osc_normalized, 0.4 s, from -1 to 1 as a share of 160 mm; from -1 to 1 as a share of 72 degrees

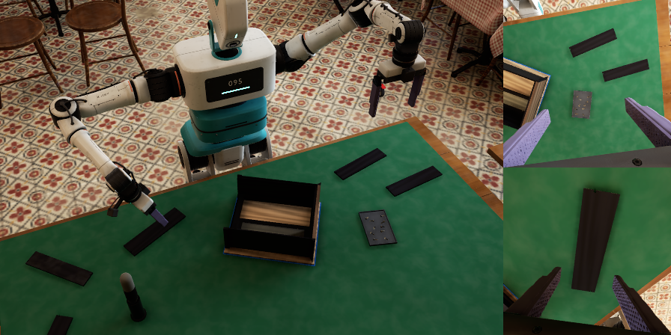R 319 -366 841, -15 31 -94, -89 -46 -1, 88. L 461 407 1191, 0 0 -100, 0 100 0, 128. Base. Camera 1456 -409 2160, -66 23 -71, 35 94 -2

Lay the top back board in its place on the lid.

[-0.034, 0.034, -0.219, 0.005, 0.007, -0.009, -0.42, 0.000, 0.000, 0.000, 0.000, 0.000, 0.000, -1.00, 0.000, 0.000, 0.000]
